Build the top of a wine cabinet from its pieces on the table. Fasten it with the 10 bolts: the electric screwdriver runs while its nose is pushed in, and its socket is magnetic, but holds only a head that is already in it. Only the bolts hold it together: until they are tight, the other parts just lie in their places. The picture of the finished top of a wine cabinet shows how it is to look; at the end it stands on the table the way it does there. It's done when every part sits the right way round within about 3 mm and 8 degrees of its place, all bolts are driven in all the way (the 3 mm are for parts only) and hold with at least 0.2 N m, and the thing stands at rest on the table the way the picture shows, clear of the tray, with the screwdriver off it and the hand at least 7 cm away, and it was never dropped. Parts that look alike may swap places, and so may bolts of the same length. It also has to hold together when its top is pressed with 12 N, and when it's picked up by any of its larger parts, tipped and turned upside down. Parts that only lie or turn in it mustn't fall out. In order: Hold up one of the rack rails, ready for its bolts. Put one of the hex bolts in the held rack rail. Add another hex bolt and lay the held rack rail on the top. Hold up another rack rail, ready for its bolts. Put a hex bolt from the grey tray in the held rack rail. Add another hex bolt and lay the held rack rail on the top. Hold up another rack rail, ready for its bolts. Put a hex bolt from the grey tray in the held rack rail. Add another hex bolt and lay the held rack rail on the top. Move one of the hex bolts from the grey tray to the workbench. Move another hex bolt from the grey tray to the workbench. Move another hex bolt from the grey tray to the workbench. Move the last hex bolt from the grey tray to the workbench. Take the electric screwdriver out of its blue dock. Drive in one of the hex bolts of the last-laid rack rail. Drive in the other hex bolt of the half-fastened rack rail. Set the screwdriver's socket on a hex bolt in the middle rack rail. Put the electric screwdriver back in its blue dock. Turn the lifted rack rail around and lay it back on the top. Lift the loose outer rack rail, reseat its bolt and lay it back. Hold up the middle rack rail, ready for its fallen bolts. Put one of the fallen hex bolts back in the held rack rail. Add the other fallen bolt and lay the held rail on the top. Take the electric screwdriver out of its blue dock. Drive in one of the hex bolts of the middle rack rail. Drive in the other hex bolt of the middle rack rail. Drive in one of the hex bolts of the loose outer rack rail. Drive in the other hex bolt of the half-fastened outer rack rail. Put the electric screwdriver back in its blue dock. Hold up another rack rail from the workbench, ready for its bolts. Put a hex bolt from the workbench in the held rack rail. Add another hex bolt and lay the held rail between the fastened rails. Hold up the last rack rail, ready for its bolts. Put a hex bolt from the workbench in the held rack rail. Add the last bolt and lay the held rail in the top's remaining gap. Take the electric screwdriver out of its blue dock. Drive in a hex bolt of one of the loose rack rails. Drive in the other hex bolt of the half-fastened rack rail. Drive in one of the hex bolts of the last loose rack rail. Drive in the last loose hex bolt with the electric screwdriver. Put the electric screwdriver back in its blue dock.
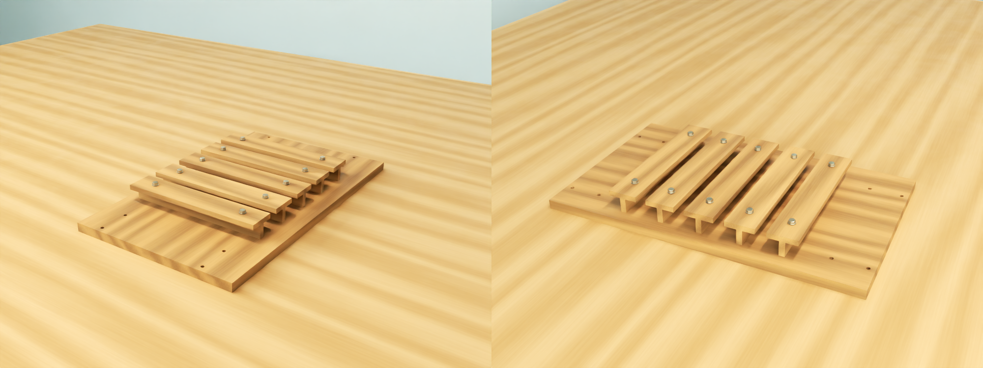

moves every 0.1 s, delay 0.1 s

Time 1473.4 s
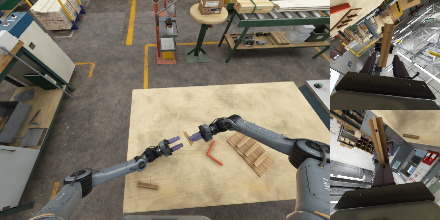C565 R544674285407517466536563431005e630601255 L535681285592482535462436567046e414644235 E500564

B540443450
B540443449
B541442449
B540442450
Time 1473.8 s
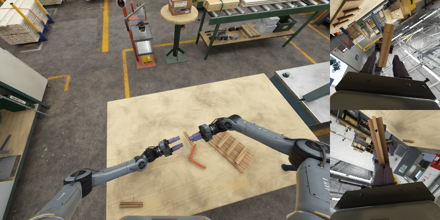C564 R547671286407517468535563430005e632598254 L537677286593482533464436568046e415641239 E500564

B539443451
B538445452
L500500499 B537448453
B536450456
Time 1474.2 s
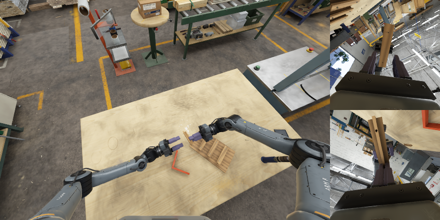C564 R544673283407517468535563431005e629600252 L534680283593482533463436568046e412643235 E500564

B533453459
B530457462
B528462466
B525466470
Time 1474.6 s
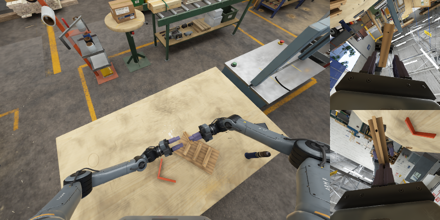C563 R541672285407517466536563431005e627599255 L532679284592482535462436567046e410643235 E500564

B521471474
B518476478
B514481483
B510486488
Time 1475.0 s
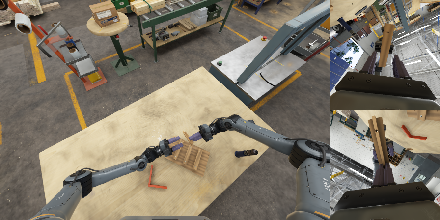C564 R541675286408517465537563432005e627602257 L532681286592482536462436567046e411645235 E500564

B506492493
hold
hold
hold
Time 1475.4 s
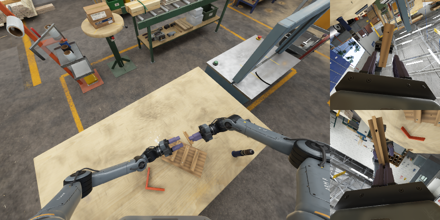C565 R537673278409516463539563433005e624600251 L527679277591483538460436566046e408643223 E500564

hold
hold
hold
hold
hold
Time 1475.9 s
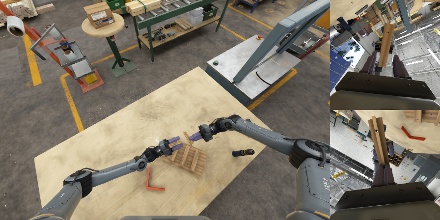C565 R539675282408517464538563432005e625602254 L529682281591483537461436567046e409645229 E500564

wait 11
L503499501
L506499502
L511498504499500500500
L515497506
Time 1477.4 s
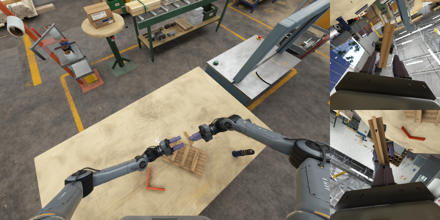C565 R539675282408517464538563432005e625602254 L532681282591483537461437567046e411646230 E500564

L516497506
L514497505
L510498503499499501500
L507499503
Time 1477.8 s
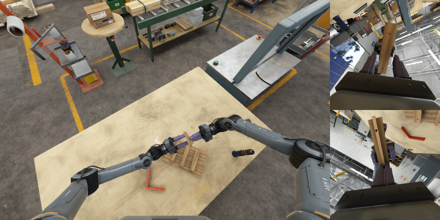C565 R539675282408517464538563432005e625602254 L538680284591483537461437567046e415647232 E500564

L504500502500500500500
hold
hold
hold
hold
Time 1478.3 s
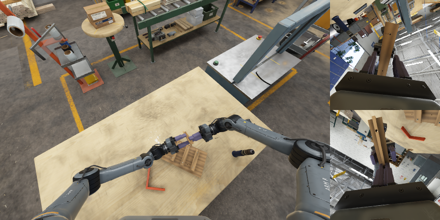C565 R539675282408517464538563432005e625602254 L539680285591483537461437567046e416647232 E500564

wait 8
L500500500500500500460
L500500500500500500460
L500500500500500500460
hold
L500500500500500500469
hold
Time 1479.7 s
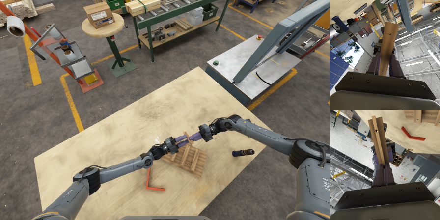C565 R539675282408517464538563432005e625602254 L539680285591483537461437567028e416647232 E500564

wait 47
R500500500500500500514
R500500500500500500509
hold
hold
hold
hold
hold
R502500501
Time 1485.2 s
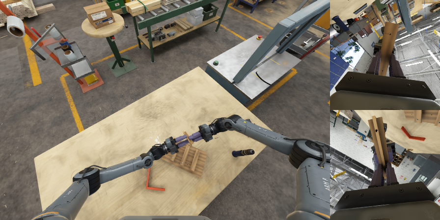C565 R539675282408517464538563432014e625602254 L539680285591483537461437567028e416647232 E500564

R505499502
R510498504
R517497506
R522499509500501498500
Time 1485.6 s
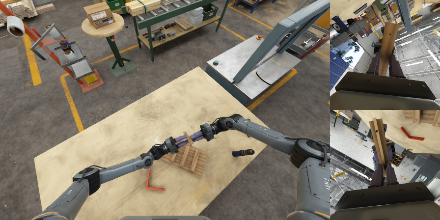C565 R543674283408517465538563432014e626600254 L539680285591483537461437567028e416647232 E500564

R526502511499502496500
R528511512498504492500 L502502500501500502500
R530521514497506487500 L503505499503500504500
R531530516496508483500 L507510497506501508500
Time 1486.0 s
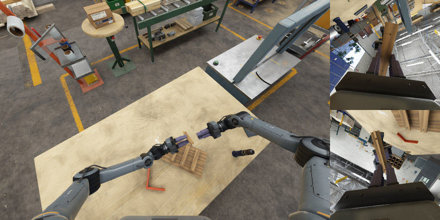C565 R556679289409527470541556428014e626598255 L540681285592485537463434566028e417647233 E500564

R532536517496510479500 L510516496508501513500
R534539517496510478500 L513521495511501517500
R535539516495511477500 L515525493514501520500
R535539516495511477500 L515527493514501522500
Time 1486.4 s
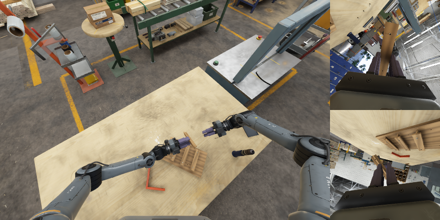C565 R571697297418554480544536418014e625599255 L546690282594502535482417553028e419646237 E500564

R536539516496511477500 L515527493514502522500
R537540515496511477500 L515527494514502522500
R538539514495511477500 L514527495514501522500
R536536513495510478500 L513526494514501521500
